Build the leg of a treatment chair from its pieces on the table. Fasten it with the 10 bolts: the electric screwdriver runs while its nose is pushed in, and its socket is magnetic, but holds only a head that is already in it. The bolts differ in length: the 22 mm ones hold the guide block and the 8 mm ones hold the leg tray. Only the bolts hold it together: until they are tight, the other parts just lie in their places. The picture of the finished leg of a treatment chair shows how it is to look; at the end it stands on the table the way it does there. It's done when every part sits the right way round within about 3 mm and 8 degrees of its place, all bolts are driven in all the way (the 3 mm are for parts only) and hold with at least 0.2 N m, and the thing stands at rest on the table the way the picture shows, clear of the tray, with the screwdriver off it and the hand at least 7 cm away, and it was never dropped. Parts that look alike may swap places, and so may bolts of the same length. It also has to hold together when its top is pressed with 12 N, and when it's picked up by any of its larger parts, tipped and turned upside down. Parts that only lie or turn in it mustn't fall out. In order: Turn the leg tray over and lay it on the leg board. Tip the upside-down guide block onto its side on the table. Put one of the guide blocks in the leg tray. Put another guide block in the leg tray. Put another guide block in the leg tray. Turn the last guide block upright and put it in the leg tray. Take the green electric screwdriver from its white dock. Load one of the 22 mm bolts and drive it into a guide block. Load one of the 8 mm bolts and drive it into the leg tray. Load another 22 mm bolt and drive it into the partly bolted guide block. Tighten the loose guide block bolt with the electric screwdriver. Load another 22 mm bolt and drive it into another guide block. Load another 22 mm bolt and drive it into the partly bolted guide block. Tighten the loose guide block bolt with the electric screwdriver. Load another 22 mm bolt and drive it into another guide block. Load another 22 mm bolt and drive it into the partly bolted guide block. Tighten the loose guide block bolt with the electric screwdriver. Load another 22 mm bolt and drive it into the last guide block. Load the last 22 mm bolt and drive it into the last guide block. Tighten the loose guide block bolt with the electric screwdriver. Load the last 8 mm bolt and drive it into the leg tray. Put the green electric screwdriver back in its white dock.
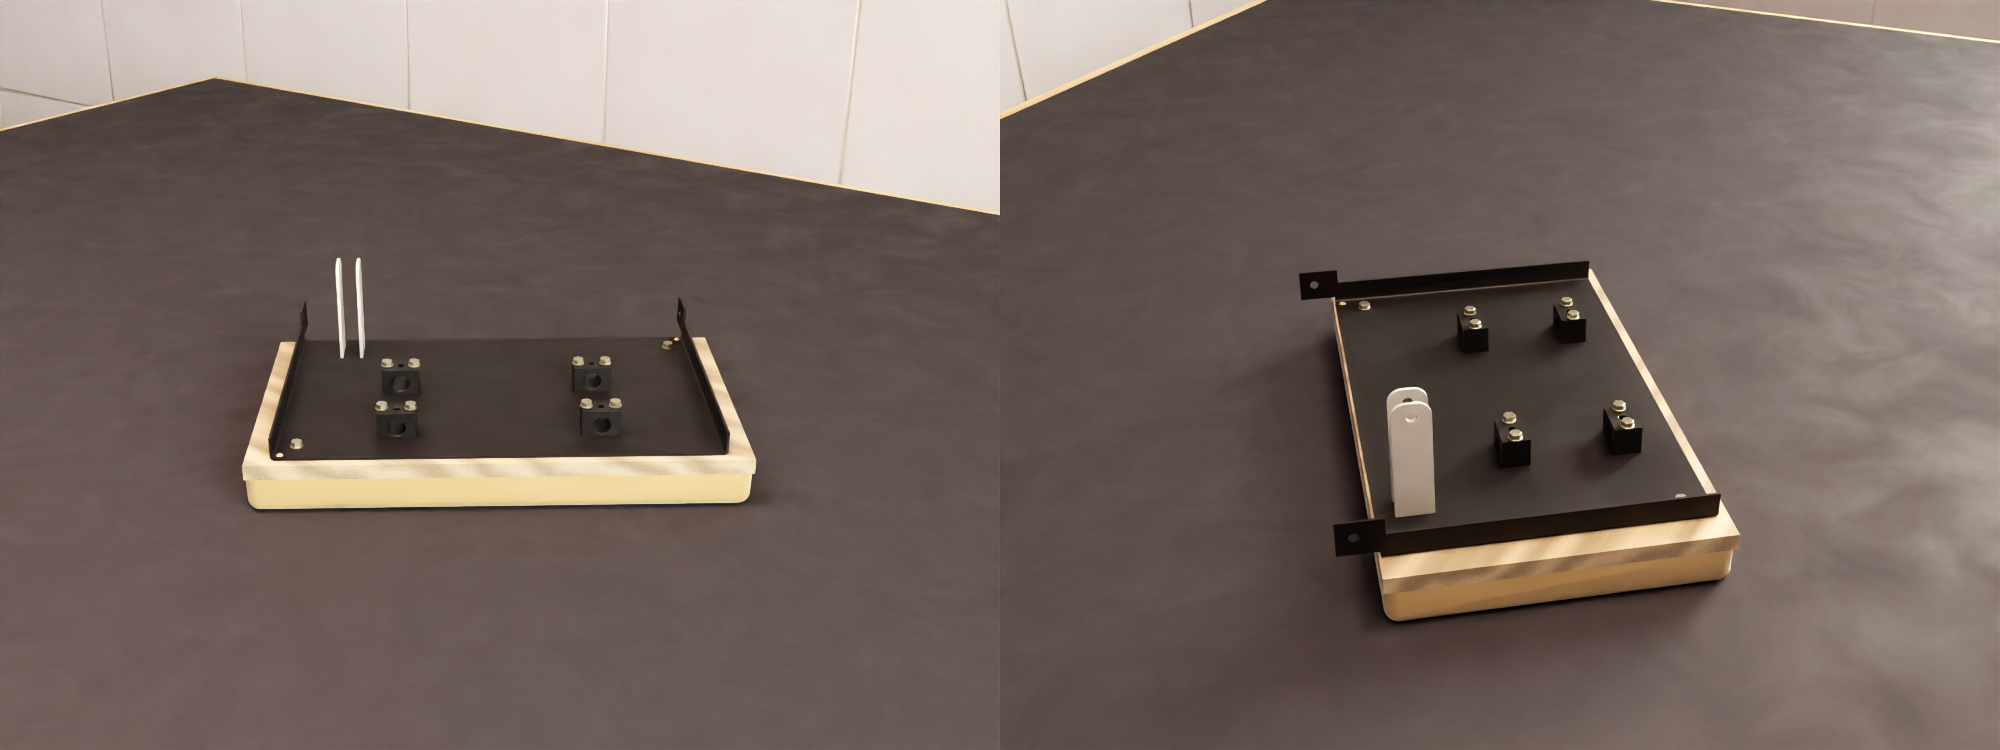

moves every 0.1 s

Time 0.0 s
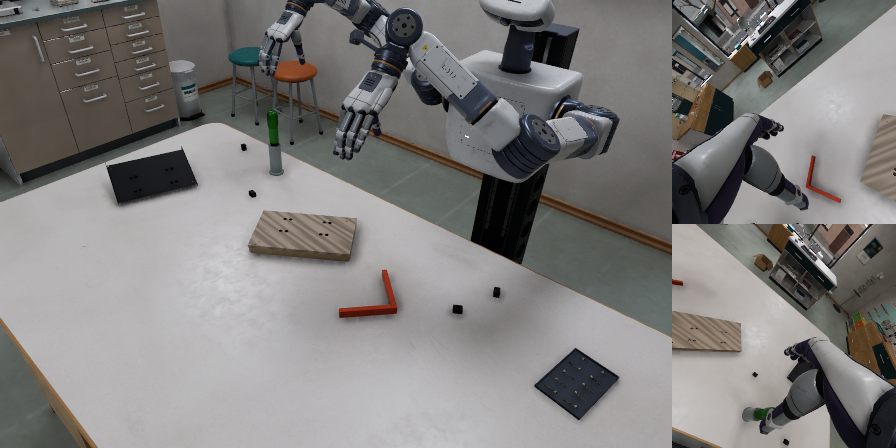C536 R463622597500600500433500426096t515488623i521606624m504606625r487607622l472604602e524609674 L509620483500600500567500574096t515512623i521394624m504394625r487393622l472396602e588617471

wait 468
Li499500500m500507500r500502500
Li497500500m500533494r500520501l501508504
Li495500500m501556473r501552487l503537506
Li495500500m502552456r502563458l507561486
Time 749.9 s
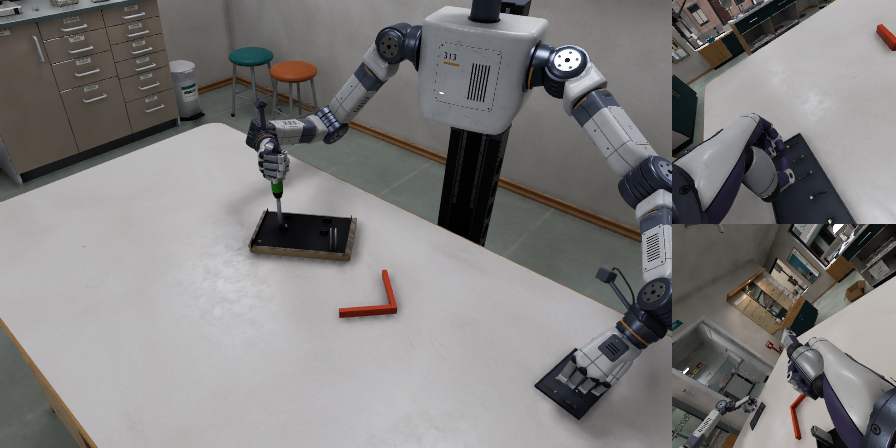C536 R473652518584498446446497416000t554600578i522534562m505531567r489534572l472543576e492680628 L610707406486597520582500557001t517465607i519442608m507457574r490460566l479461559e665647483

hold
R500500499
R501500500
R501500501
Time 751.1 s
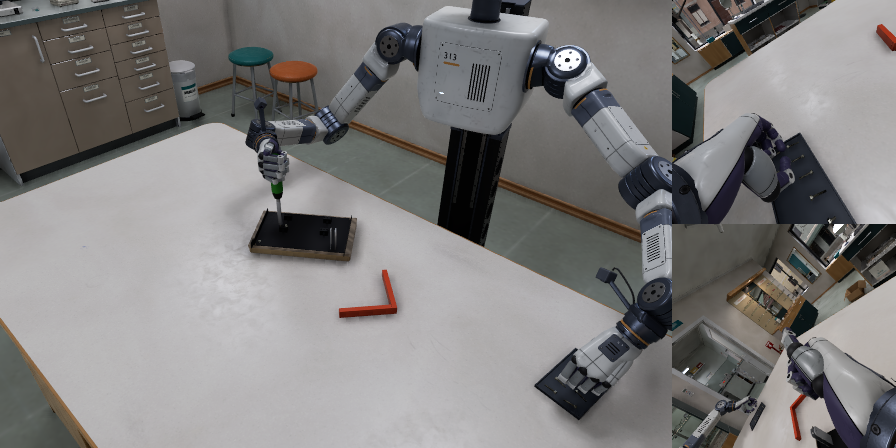C536 R473653517584498446446497416000t554600578i522534562m505531567r489534572l472543576e492680627 L610707406486597520582500557001t517465607i519442608m507457574r490460566l479461559e665647483

hold
R501500501
R500500501
hold
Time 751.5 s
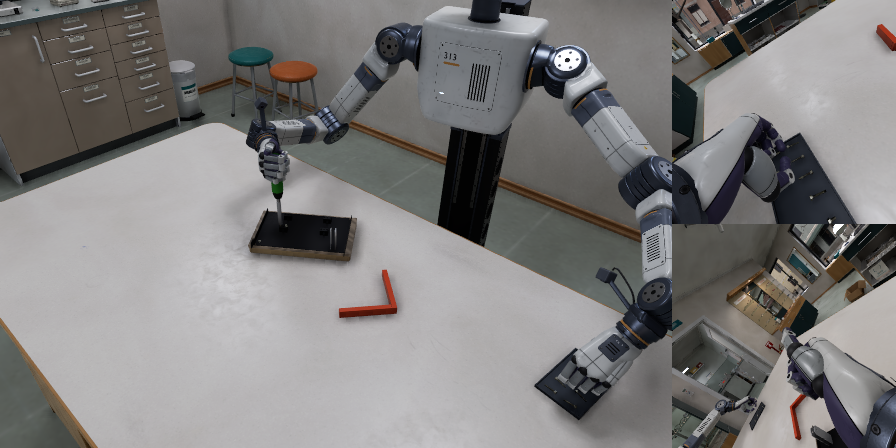C536 R473653518584498446446497416000t554600578i522534562m505531567r489534572l472543576e492680628 L610707406486597520582500557001t517465607i519442608m507457574r490460566l479461559e665647483

R499499500
hold
hold
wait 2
Re510509490
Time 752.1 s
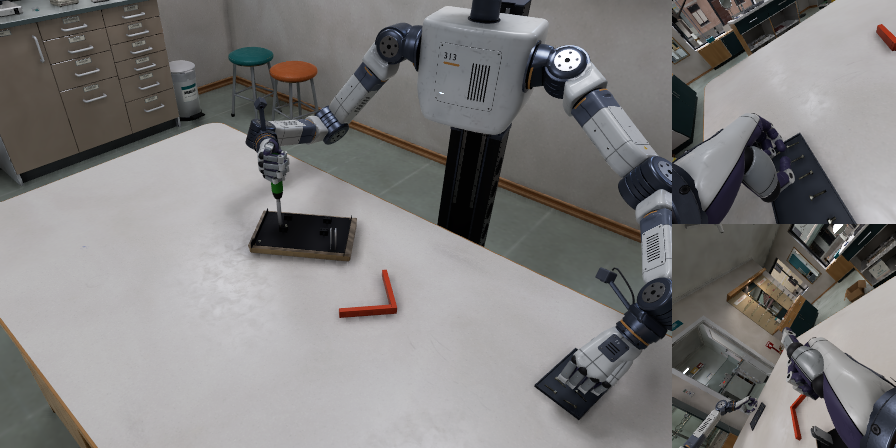C536 R473653518584498446446497416000t554600578i522534562m505531567r489534572l472543576e492680628 L610707406486597520582500557001t517465607i519442608m507457574r490460566l479461559e665647483

hold
hold
hold
hold
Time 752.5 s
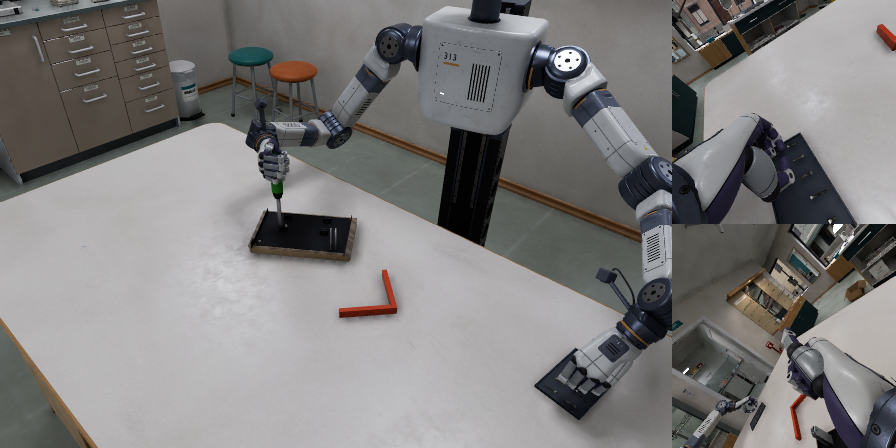C536 R473653518584498446446497416000t554600578i522534562m505531567r489534572l472543576e494682625 L610707406486597520582500557001t517465607i519442608m507457574r490460566l479461559e666647483

hold
hold
hold
R500500500
R500502500500500500500
